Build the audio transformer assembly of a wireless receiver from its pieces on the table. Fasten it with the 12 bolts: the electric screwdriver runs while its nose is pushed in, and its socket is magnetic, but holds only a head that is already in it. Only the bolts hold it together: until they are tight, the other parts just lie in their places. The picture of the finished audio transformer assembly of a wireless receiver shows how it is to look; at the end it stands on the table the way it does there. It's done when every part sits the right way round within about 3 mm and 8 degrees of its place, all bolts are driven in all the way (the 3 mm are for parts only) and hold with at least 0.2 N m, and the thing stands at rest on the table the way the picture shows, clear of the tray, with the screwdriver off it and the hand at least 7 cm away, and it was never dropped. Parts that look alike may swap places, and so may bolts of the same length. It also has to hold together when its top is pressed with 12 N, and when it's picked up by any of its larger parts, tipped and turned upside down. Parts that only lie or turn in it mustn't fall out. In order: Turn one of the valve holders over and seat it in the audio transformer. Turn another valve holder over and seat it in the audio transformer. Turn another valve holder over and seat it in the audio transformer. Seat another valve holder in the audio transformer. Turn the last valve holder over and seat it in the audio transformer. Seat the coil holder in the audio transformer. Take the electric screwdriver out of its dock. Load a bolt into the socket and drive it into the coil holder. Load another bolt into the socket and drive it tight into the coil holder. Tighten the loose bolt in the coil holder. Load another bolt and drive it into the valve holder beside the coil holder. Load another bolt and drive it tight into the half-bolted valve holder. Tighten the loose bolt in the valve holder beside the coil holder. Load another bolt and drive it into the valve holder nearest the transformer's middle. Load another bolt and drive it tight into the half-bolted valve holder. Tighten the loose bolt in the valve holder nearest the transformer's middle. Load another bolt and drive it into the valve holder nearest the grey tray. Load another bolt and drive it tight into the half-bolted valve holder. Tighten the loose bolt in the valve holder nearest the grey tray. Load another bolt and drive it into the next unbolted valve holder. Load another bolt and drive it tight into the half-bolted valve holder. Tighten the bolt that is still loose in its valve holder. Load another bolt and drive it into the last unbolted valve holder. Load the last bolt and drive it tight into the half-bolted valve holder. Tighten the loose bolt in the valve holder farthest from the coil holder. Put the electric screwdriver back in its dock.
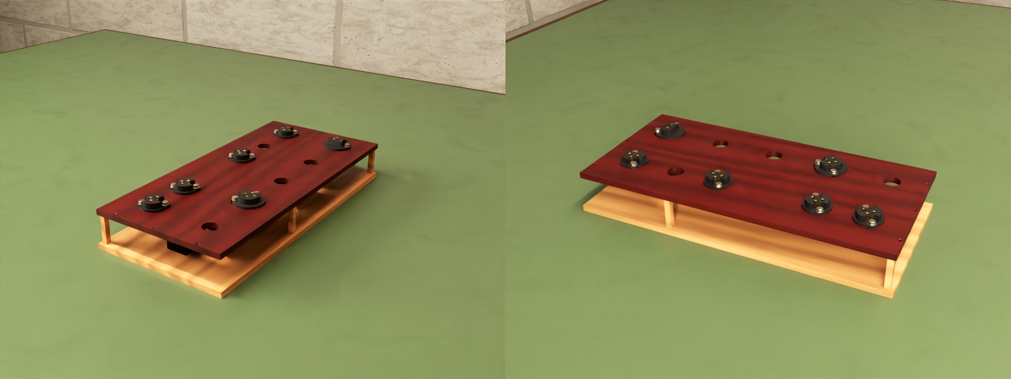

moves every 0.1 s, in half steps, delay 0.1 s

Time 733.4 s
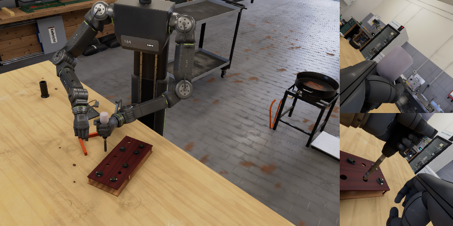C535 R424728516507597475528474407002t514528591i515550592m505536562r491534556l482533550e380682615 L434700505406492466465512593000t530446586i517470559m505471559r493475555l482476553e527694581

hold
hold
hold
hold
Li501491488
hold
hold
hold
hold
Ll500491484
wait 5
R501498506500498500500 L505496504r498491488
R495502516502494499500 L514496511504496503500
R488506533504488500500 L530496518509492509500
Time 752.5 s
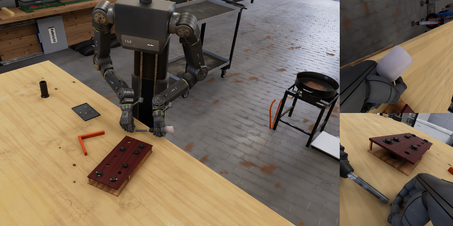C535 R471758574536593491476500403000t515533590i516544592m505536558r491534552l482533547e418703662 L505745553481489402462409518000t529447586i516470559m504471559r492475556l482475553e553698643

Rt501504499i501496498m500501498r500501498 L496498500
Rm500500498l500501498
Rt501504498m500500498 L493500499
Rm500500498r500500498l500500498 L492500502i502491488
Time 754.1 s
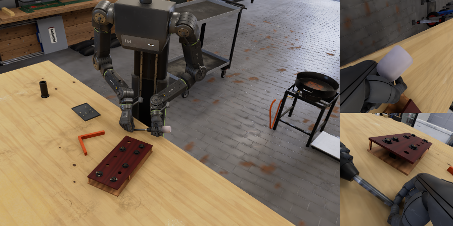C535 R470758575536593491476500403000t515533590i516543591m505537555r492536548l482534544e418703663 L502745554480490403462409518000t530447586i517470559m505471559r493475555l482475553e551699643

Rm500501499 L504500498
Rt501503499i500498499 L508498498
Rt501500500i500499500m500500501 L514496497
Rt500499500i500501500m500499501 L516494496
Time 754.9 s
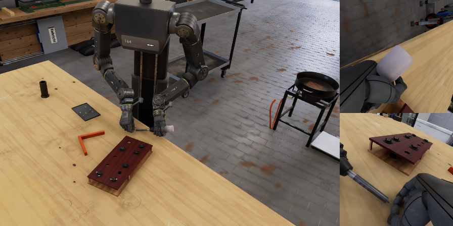C535 R471759574536593491476500403000t515532589i516544591m505537555r492536548l482534544e418703662 L506744553481489402461409518000t530447586i517470559m505471559r493475555l482475553e554698643

Ri500502501
Rt500498501 L500498500
Rt499498501 Li501491488
Lt499498499
Ri499502501 Lt499497499
Lt499498499r499490489
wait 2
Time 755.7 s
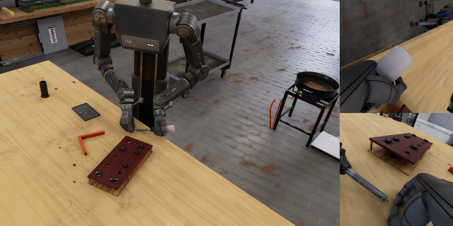C535 R471758574536593491476500403000t514530590i516546591m505537555r492536548l482534544e418703662 L506743553481489402461410518000t529447586i516470559m505471559r493475555l482475553e554698643

hold
hold
hold
Li502491488
Ri500501501
Rt499499501
hold
hold
hold
Li501491488
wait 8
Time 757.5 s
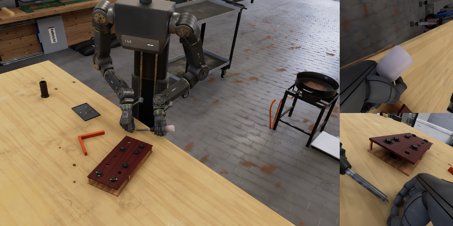C535 R471758574536593491476500403000t514530590i516546592m505537555r492536548l482534544e418703662 L506743553481489402461410518000t530447586i517470559m505471559r493475556l482475553e554698643

R500500500 L502496499r498491488
R500496500 L505492497
R500492500 L507484496
R500486500t500499501i500499500 L508474494499502498500
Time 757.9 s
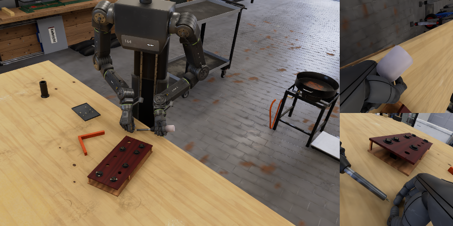C535 R471758574536593491476500403000t514530590i516546592m505537555r492536548l482534544e418703662 L506743553481489402461410518000t530447586i517470559m505471559r492475555l482475553e554698643

R497478495499498503500t501498500i500504499m500500503r500499502l500499502 L500460487495506494500
R495468487t501499500m500500505r500499504l500499503 L489444474489510488500
R491462473498498505500i499504500m500500505r500500503e485502476 L473432460484516481500
R486454460496496506500m500500504r500500503 L458424449480520474500
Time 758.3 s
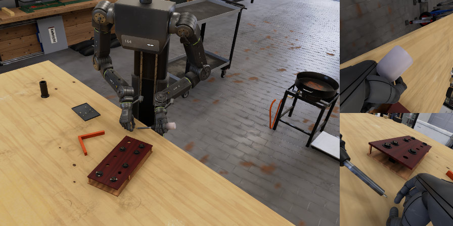C535 R470754573535593491477500403002t514528591i516550591m505536559r492535551l481533546e418704662 L506735550477486404458412523000t530447586i517470559m505471559r492475555l482475553e557697642

R482452453496496509500m500500503l501500501 L448420443476524472500r499490489
R481450449494496510500l501500501 L445420441476524470500
R482450451494496510500r500500502 L443420442474526471500
R482450451494494510500l500500501 L442418440474526471500
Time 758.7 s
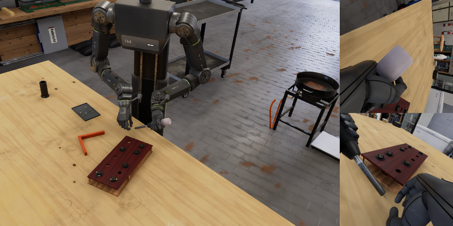C535 R468747566531594490479497402003t515528591i515551592m505536562r492535553l482533547e415704656 L499724541463479409450422538000t530447586i517470559m505471559r492475555l482475553e556699635

R482450451496494509500l500500501 L442414440474526471500r499490488
R481452449496494509500r500499501l500500501 L447412440474526471500
R481452449494496510500l500500502 L449416441476526470500
R483452450494496510500 L452426437475526468500
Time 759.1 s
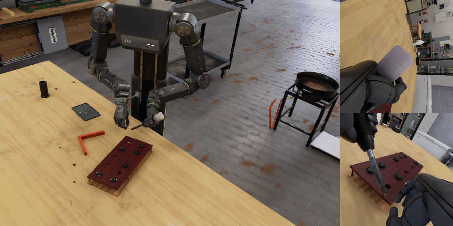C535 R464738556526596488483492402003t515528591i515551592m505536562r492534555l482533549e414704648 L487708530445474421445441559000t530447586i517470559m505471559r492475555l482475553e555701624

R484450452494496510500 L448444439475526468500
R484450452494496510500 L447462440473526469500i500491488
R483456450494494510500 L444478439474526471500
R482466447494494510500e488490446 L441488438476526470500
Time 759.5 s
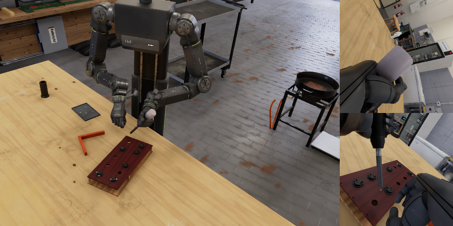C535 R461730547520597485486488402003t515528591i515551592m505536562r492534555l482533550e413704640 L478699519429474435445462575000t529447586i516470559m505471559r492475555l482475553e554700610

R478480444494494510500 L442492435476526470500
R474494441494494510500 L442494435475526468500
R473504439494494510500 L445494436475526468500i501491488
R475512439492494511500 L447494437476526467500
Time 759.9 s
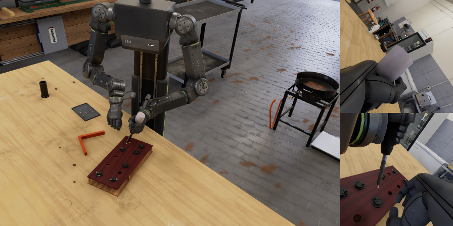C535 R457728537515597483490484402003t515528591i515551592m505536562r492534555l482533550e411702631 L467698508416478450453483587000t529447586i516470559m505471559r492475555l482475553e550698598

R477516438493494513500 L448496439477524469500t499497499
R476520436493494513500 L452498441478524471500t499498499
R476522436493494513500 L457506450482520473500i502491488r500490488
R477522438492494511500 L466514461486516478500
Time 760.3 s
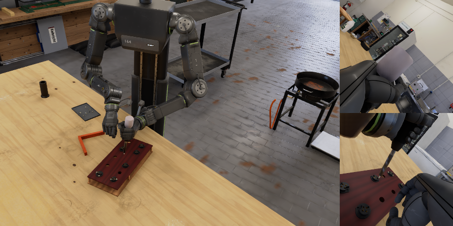C535 R454730528510598480494481402003t515528591i515551592m505536562r492534555l482533550e410700623 L459697500408485463463501593000t529447586i516470559m505471559r492475555l482475553e545693585

R481520440492494511500 L478520475492510484500m500492489
R481518442492496511500 L489524488495506491500
R483514450492496511500 L496524497
R486510460493496508500 L499520503r499490489
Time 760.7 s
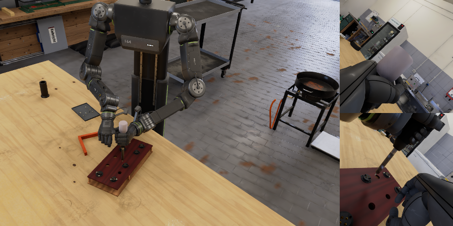C535 R449735515503597476500476403003t515528591i515551592m505536562r492534555l482533550e411697616 L454701494404492471471512595000t529447586i517470559m505471558r493475555l482475553e542689576

R491506473 L499514503
R494504488497498504500 Lr498490489
hold
Lm500492490
